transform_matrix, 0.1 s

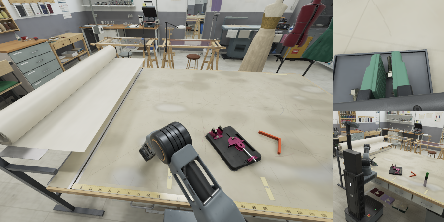R 551 252 789, 77 -29 -56, -35 -94 0, 13. Base. Camera 25 174 1502, 76 7 -64, 9 -100 0
matrix: 0.530 -0.349 0.773 0.551 -0.194 -0.937 -0.290 0.252 0.826 0.004 -0.564 0.789; gripper: 0.013
base: 0.000 0.000 0.000

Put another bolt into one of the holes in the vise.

matrix: 0.536 -0.357 0.764 0.549 -0.212 -0.934 -0.288 0.245 0.817 -0.008 -0.577 0.805; gripper: 0.007
